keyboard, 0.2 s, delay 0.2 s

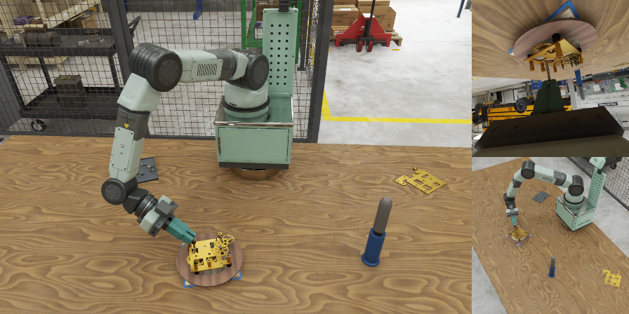R -145 709 659, 80 51 -32, 37 0 93, 4. Camera 806, -2 57 82, 100 3 0

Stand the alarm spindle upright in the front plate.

> f2
